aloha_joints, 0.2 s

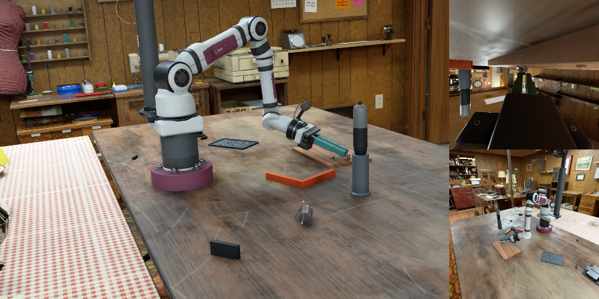R joints -19 64 110 -128 81 -27, 460 -70 34, 56 -75 -34, 81 59 4, 6. Camera -315 -1402 450, 29 92 -25, 95 -32 -7
[-0.335, 1.121, 1.914, -2.239, 1.406, -0.465, 0.08]

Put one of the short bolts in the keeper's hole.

[-0.332, 1.128, 1.909, -2.243, 1.406, -0.463, 0.04]
